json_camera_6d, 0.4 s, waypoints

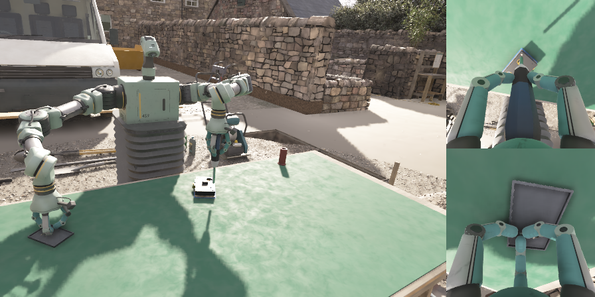R -576 275 988, -7 93 35, -67 22 -71, 9, tips 0 -14 131, 10 6 130, -10 6 130. L -29 14 1208, -6 93 37, -28 34 -90, 26, tips 0 21 144, 16 -11 144, -20 -10 145. Base. Camera 650, 7 -93 -35
{"right": {"position": [-0.576, 0.275, 0.988], "rotation": [0.741, 0.286, -0.608, -0.668, 0.218, -0.711], "gripper": 0.009, "thumb": [0.000, -0.014, 0.131], "index": [0.010, 0.006, 0.130], "middle": [-0.010, 0.006, 0.130]}, "left": {"position": [-0.029, 0.014, 1.208], "rotation": [0.957, 0.162, -0.239, -0.281, 0.336, -0.899], "gripper": 0.026, "thumb": [0.000, 0.021, 0.144], "index": [0.016, -0.011, 0.144], "middle": [-0.020, -0.010, 0.145]}, "base": [0.000, 0.000, 0.000]}

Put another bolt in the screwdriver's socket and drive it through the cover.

{"right": {"position": [-0.576, 0.275, 0.989], "rotation": [0.741, 0.286, -0.608, -0.668, 0.218, -0.711], "gripper": 0.001, "thumb": [0.000, -0.011, 0.131], "index": [0.007, 0.004, 0.130], "middle": [-0.006, 0.004, 0.130]}, "left": {"position": [-0.029, 0.013, 1.208], "rotation": [0.958, 0.161, -0.239, -0.281, 0.336, -0.899], "gripper": 0.011, "thumb": [0.000, -0.006, 0.128], "index": [-0.016, 0.008, 0.118], "middle": [0.016, 0.009, 0.117]}, "base": [0.000, 0.000, 0.000]}
